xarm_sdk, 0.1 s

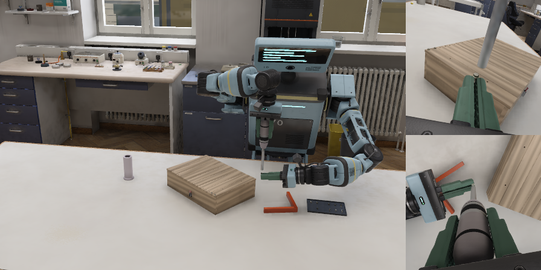R 556 -84 1068, 0 0 -100, -9 -100 0, 33. L 560 -74 895, -8 -98 -16, -100 8 0, 2. Base. Camera 2054 -69 1643, -92 -15 -37, -17 99 1
right.set_servo_cartesian([556.3, -84.1, 1067.7, -179.9, 0.2, -5.1])
right.set_gripper_position(254)
left.set_servo_cartesian([559.5, -74.4, 895.0, 179.0, -81.0, -93.6])
left.set_gripper_position(14)
base.move(0.0, 0.0, 0.0)

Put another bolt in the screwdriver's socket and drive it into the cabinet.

right.set_servo_cartesian([558.7, -84.3, 1059.6, -179.9, 0.1, -5.1])
right.set_gripper_position(0)
left.set_servo_cartesian([559.4, -74.4, 895.0, 179.1, -81.0, -93.6])
left.set_gripper_position(0)
